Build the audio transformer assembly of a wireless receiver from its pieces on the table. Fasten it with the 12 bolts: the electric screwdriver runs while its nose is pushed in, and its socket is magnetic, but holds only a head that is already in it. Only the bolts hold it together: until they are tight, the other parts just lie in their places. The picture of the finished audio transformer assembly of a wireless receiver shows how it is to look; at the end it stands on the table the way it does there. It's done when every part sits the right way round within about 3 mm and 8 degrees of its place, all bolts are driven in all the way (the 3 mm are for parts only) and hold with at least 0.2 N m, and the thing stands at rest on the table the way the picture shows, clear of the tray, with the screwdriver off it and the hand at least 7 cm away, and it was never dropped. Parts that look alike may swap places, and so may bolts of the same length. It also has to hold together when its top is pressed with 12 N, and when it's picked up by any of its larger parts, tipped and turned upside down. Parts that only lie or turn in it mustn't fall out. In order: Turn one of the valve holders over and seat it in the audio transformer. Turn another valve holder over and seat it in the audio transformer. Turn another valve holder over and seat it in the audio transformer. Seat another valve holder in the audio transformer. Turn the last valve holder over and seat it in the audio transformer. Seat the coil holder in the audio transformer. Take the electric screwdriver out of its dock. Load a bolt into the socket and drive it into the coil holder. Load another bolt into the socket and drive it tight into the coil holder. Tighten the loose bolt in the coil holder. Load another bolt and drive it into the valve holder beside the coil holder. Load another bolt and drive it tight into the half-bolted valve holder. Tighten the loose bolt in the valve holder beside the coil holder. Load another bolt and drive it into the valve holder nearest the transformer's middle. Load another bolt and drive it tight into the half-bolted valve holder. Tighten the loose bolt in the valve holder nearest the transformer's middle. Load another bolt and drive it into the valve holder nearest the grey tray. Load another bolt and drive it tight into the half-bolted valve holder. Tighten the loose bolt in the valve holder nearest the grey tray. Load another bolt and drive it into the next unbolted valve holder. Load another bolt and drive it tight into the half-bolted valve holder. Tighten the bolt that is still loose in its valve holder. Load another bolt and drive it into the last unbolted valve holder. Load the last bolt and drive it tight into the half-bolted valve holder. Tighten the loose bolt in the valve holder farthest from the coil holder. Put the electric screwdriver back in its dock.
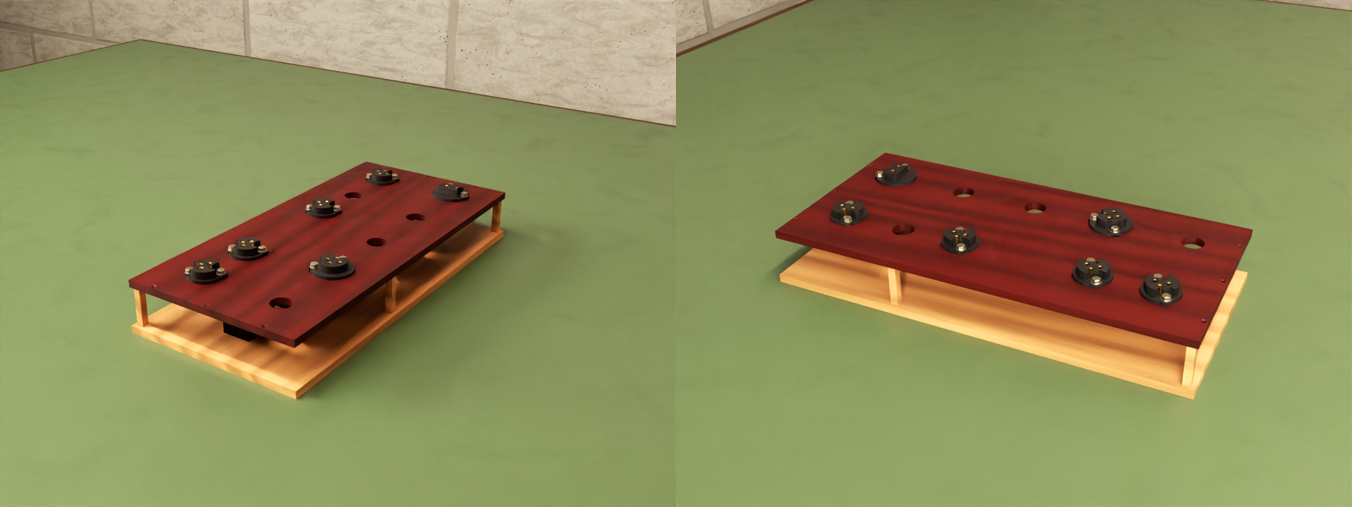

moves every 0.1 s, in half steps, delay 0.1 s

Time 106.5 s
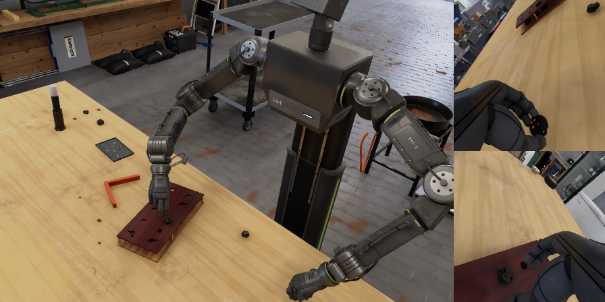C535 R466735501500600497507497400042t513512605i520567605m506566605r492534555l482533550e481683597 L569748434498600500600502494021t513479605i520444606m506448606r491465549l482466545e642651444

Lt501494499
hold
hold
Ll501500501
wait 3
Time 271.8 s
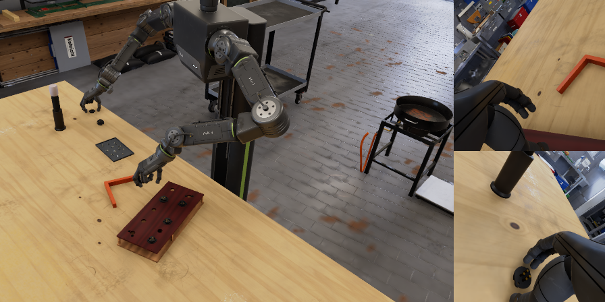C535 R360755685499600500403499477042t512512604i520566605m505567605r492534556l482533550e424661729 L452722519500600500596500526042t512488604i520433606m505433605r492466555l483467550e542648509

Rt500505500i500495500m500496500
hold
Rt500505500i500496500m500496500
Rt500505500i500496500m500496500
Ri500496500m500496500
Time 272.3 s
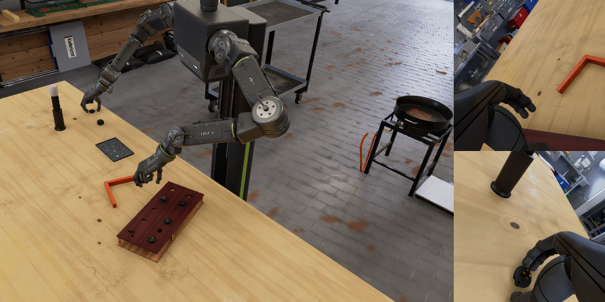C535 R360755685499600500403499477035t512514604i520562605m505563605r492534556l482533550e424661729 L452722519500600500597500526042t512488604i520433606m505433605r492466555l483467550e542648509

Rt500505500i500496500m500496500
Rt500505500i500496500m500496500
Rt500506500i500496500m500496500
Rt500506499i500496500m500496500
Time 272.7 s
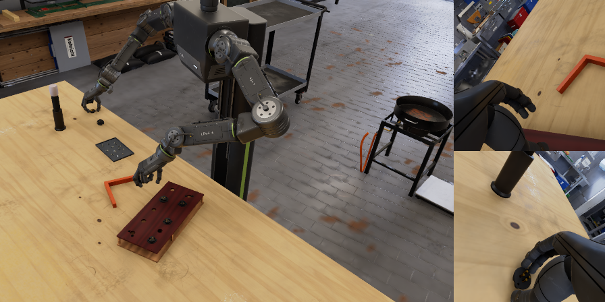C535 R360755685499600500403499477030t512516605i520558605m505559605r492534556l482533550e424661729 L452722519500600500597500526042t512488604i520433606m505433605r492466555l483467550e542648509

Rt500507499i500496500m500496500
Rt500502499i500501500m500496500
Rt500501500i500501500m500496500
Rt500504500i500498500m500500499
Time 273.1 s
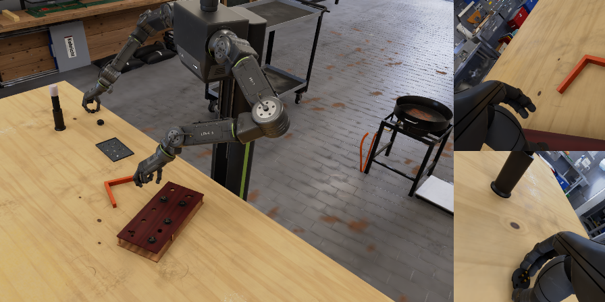C535 R360755685499600500403499477024t512518605i520555606m505554605r492534556l482533550e424661729 L452722519500600500597500526042t512488604i520433606m505433605r492466555l483467550e542648509

Rt501509499i500495499m500498499r500500499l500500499
Rt501513497i499493498m500497498r500500497l500500498
Rt501514497i499493498
Rt501514497i499492498m500496499l501500498
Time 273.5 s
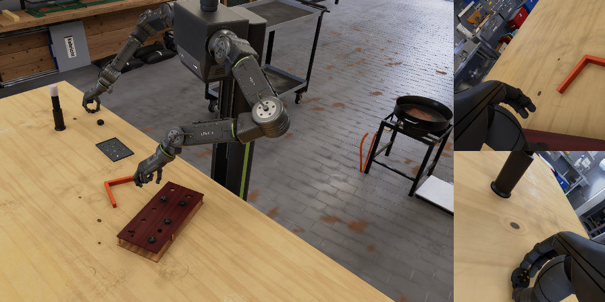C535 R360755685499600500403499477022t512519605i520554606m505552604r492534555l482533549e424661729 L452722519500600500597500526042t512488604i520433606m505433605r492466555l483467550e542648509

Rr500500498l501500498
Rr500500498
Rt502513497r499500498l500500498
Rr499500498l500500498
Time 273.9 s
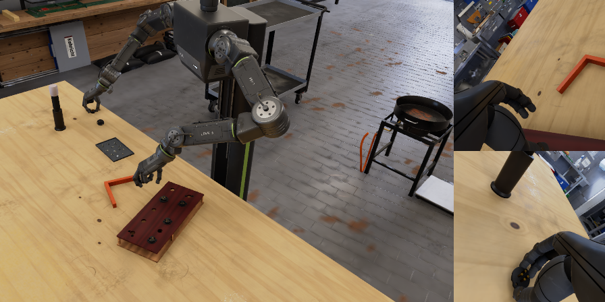C535 R360755685499600500403499477020t512520604i521554606m505551604r492534551l483533546e424661729 L452722519500600500596500526042t512488604i520433606m505433605r492466555l483467550e542648509

Rr500500498
Rr500501498l500501498
Rr500501498
hold
Rr500501499l500501499
Rr500501499
hold
Rr500501499
hold
Rt503513497i498491497
R500498500t503511498i498493498m500498499
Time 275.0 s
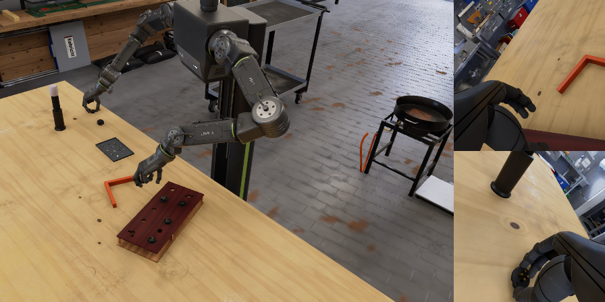C535 R360755685499600500403499477020t512520604i521554606m505551604r492536547l482535543e424661729 L452722519500600500597500526042t512488604i520433606m505433605r492466555l483467550e542648509

R500496500t502509498
R500492500t502508499i499494499m500499500
R501488502r500500501
R503482501t501507499i499494499l500500501
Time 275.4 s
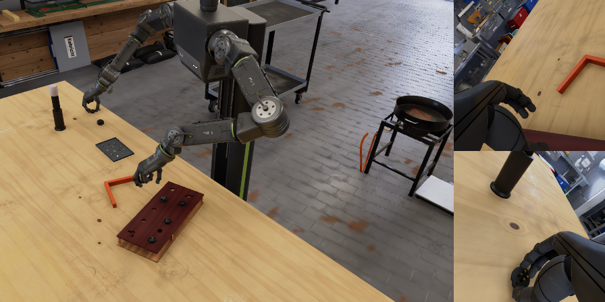C535 R360754685499600500403499477020t513520605i520555606m505551604r492536547l482535543e424661729 L452722519500600500596500526042t512488604i520433606m505433605r492466555l483467550e542648509

R503476501m500499499
R503474501r500499501l500500502
R502474504t501506499i499494498
R503480501r500499501
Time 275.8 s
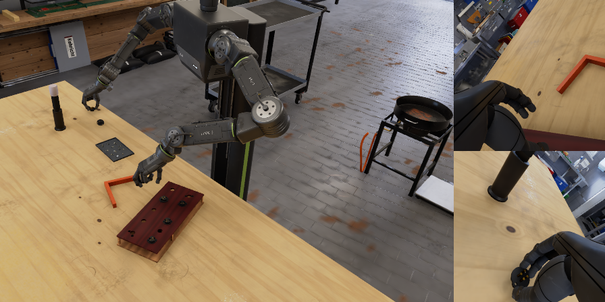C535 R360751685498600500403499477021t513520605i520555606m505552604r492536548l482535544e424658730 L452722519500600500597500526042t512488604i520433606m505433605r492466555l483467550e542648509

R501486502
Rm500500501r500500501l501499501
hold
Ri499495499
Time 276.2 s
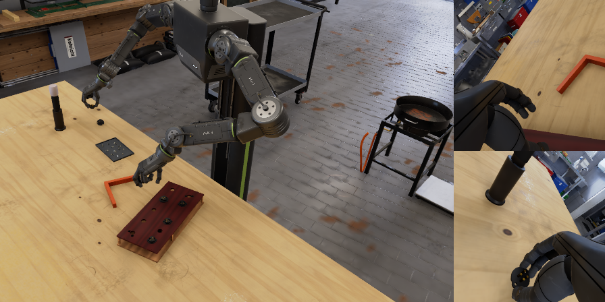C535 R360748685499600500403499477021t513520605i520554606m505552604r492535549l482534545e423655731 L452722519500600500597500526042t512488604i520433606m505433605r492466555l483467550e542648509

hold
Rm500499499
hold
hold
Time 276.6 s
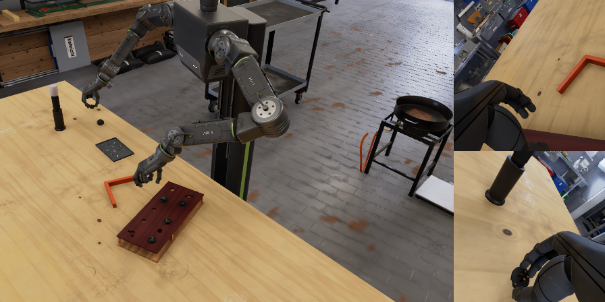C535 R360748685499600500403499477021t513520605i520555606m505552605r492535550l482534546e423655731 L452722519500600500597500526042t512488604i520433606m505433605r492466555l483467550e542648509

hold
Rt500506499
hold
hold
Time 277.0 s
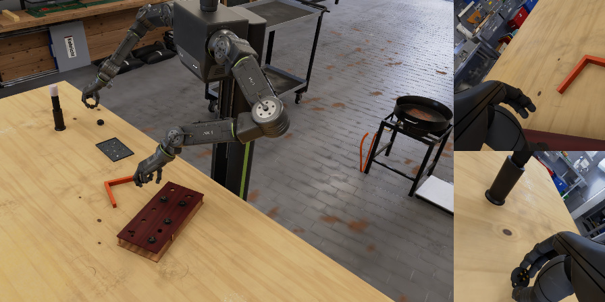C535 R360748685499600500403499477021t513520605i520555606m505552605r492535550l482534546e423655731 L452722519500600500597500526042t512488604i520433606m505433605r492466555l483467550e542648509

hold
hold
Rt501506499
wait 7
Rt502506499
hold
hold
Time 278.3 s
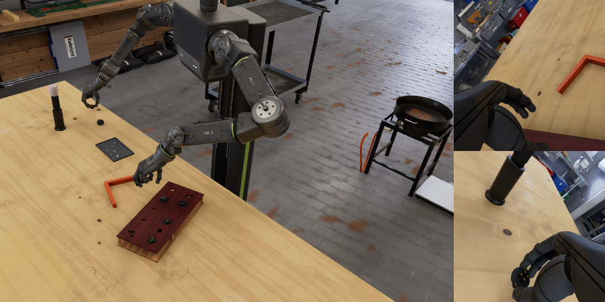C535 R360748685499600500403499477021t512520605i520555606m505552605r492535550l482534546e423655731 L452722519500600500597500526042t512488604i520433606m505433605r492466555l483467550e542648509

Rt501506499
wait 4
Rt500506499
hold
hold
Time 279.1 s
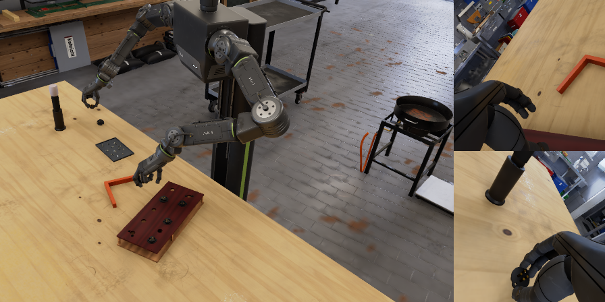C535 R360748685499600500403499477021t513520605i520555606m505552605r492535550l482534546e423655731 L452722519500600500597500526042t512488604i520433606m505433605r492466555l483467550e542648509

Ri499494498
hold
hold
hold
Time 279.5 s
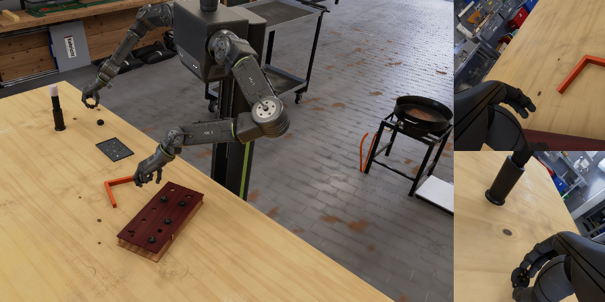C535 R360748685499600500403499477021t512520605i520554606m505552605r492535550l482534546e423655731 L452722519500600500597500526042t512488604i520433606m505433605r492466555l483467550e542648509

hold
Ri499495499
R503500496499502498500t502506499 L501500502
R503498489496502497500 L496500505504500503500
R505498479494504492500 L491502509507500505500
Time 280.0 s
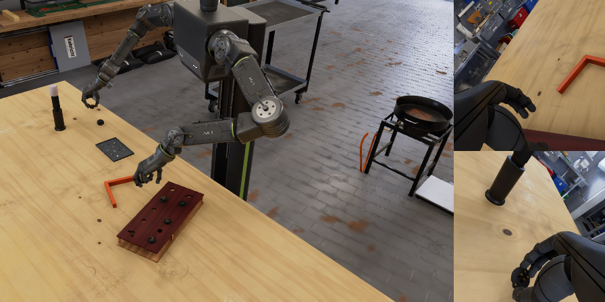C535 R360748685499600500403499477021t512520605i520554606m505552605r492535550l482534546e423655731 L452722519500600500597500526042t512488604i520433606m505433605r492466555l483467550e542648509

R509496466489504488500 L484504513513500507500
R514494452484506481500 L476506519516500510500
R518490435478508475500 L468508525521500514500
R521490422476510470500t500506498 L463510528524500517500
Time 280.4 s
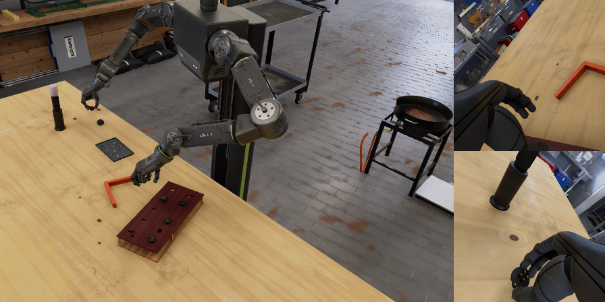C535 R361748681504600496402503479021t513519605i520555606m505552605r492535550l482534546e422656730 L450723520498600505596501526042t512488604i520433606m505433605r492466555l483467550e541650509

R521490415474512466500 L457510531528500519500
R521490413471512465500t500506499 L453512531530498518500
R524486411470512464500 L450510530531498520500
R525484413471512465500e481520472 L451510532531498520500
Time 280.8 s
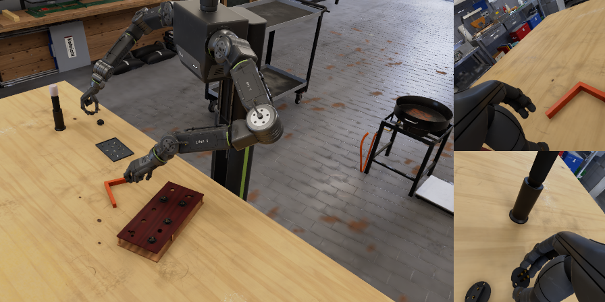C535 R365747665522595479403519485021t512520604i520555606m505552605r492535550l482534546e419659726 L441725526487597521596507527042t512488604i520433606m505433605r492466555l483467550e538656510

R526486410471512465500 L454510533531500520500
R524490411471512465500 L457510535530500518500
R522492408470512464500 L457512535530500518500
R522492408470512464500 L456512536531500520500
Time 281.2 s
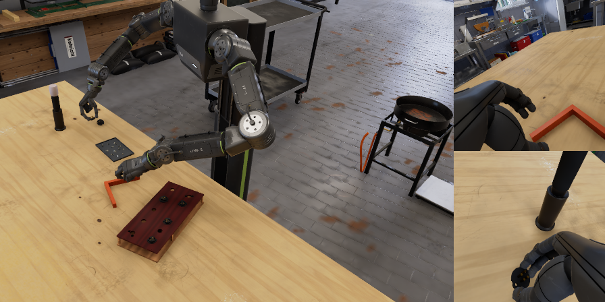C535 R370744650539584462408537487021t512520605i520554606m505552605r492535550l482534546e416663721 L433727532477589538595512529042t512488604i520433606m505433605r492466555l483467550e533661511

R521490406471512465500t502506499 L454512537531500520500
R522488408471512465500 L453510535531498520500
R523488409471512465500 L455508530530498518500
R521492410471514465500t501506499 L459510525530498518500
